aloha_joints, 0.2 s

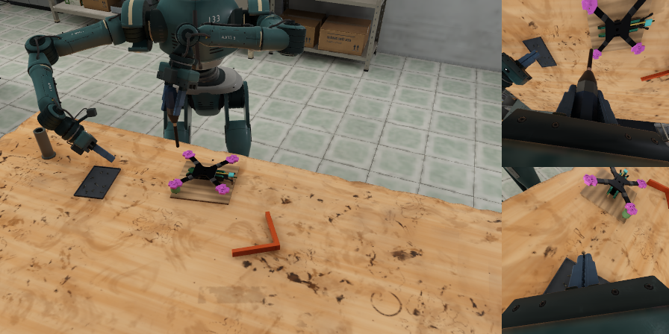R joints 77 68 -95 91 -51 62 -120, 453 -276 79, 0 67 -74, 81 43 39, 2. L joints 103 15 -85 94 84 -78 46, 490 -54 279, 36 -27 -89, 58 82 -1, 34. Torso joints 337. Base. Camera 1518 139 905, -77 3 -63, 3 100 0
[1.791, 0.266, -1.478, 1.646, 1.469, -1.365, 0.801, 0.31, 1.345, 1.192, -1.651, 1.581, -0.898, 1.088, -2.092, 0.02, 0.337, 0.000, 0.000, 0.000]

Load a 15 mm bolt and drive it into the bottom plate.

[1.794, 0.244, -1.476, 1.640, 1.466, -1.369, 0.817, 0.00, 1.235, 1.262, -1.606, 1.629, -0.679, 0.977, -2.101, 0.00, 0.338, 0.000, 0.000, 0.000]
